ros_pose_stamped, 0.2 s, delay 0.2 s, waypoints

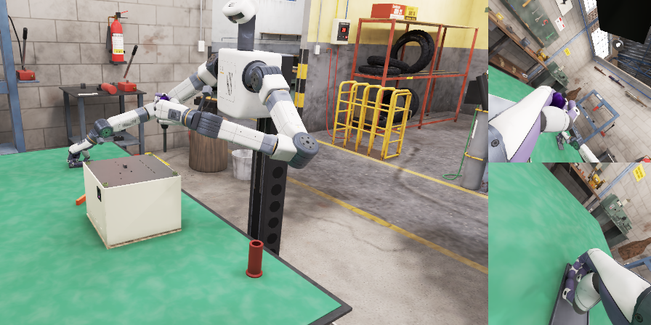R 715 -371 -1, 11 -11 -99, 99 -6 12, 0, tips 17 38 105, 19 52 107, 7 44 69, -10 41 61, -21 40 55. L 483 234 415, -1 -100 9, -99 -1 -14, 0, tips 35 -64 102, 20 -38 67, 5 -37 67, -9 -33 63, -22 -31 60. Base. Camera 844 1512 655, -45 -83 -32, -89 46 5
right_pose: {position: {x: 0.7146, y: -0.3707, z: -0.0014}, orientation: {x: 0.726, y: 0.683, z: 0.004, w: 0.078}}
right_gripper: {position: 0.0000}
right_thumb: {thumb_x: 0.0173, thumb_y: 0.0383, thumb_z: 0.1049}
right_index: {index_x: 0.0192, index_y: 0.0519, index_z: 0.1069}
right_middle: {middle_x: 0.0066, middle_y: 0.0436, middle_z: 0.0687}
right_ring: {ring_x: -0.0096, ring_y: 0.0409, ring_z: 0.0613}
right_little: {little_x: -0.0212, little_y: 0.0402, little_z: 0.0553}
left_pose: {position: {x: 0.4827, y: 0.2339, z: 0.4147}, orientation: {x: 0.442, y: -0.511, z: 0.555, w: 0.485}}
left_gripper: {position: 0.0000}
left_thumb: {thumb_x: 0.0351, thumb_y: -0.0643, thumb_z: 0.1023}
left_index: {index_x: 0.0201, index_y: -0.0381, index_z: 0.0673}
left_middle: {middle_x: 0.0055, middle_y: -0.0368, middle_z: 0.0672}
left_ring: {ring_x: -0.0093, ring_y: -0.0329, ring_z: 0.0628}
left_little: {little_x: -0.0219, little_y: -0.0311, little_z: 0.0604}
base: {forward: 0.0000, left: 0.0000, turn_left: 0.000}

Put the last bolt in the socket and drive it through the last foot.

right_pose: {position: {x: 0.7138, y: -0.3713, z: 0.0120}, orientation: {x: 0.726, y: 0.683, z: 0.003, w: 0.078}}
right_thumb: {thumb_x: 0.0173, thumb_y: 0.0388, thumb_z: 0.1048}
right_index: {index_x: 0.0190, index_y: 0.0505, index_z: 0.1067}
right_middle: {middle_x: 0.0065, middle_y: 0.0435, middle_z: 0.0684}
right_ring: {ring_x: -0.0097, ring_y: 0.0412, ring_z: 0.0612}
right_little: {little_x: -0.0209, little_y: 0.0403, little_z: 0.0551}
left_pose: {position: {x: 0.4829, y: 0.2334, z: 0.4150}, orientation: {x: 0.444, y: -0.513, z: 0.553, w: 0.483}}
left_thumb: {thumb_x: 0.0339, thumb_y: -0.0652, thumb_z: 0.1020}
left_index: {index_x: 0.0207, index_y: -0.0448, index_z: 0.0577}
left_middle: {middle_x: 0.0052, middle_y: -0.0458, middle_z: 0.0586}
left_ring: {ring_x: -0.0105, ring_y: -0.0435, ring_z: 0.0539}
left_little: {little_x: -0.0210, little_y: -0.0401, little_z: 0.0474}
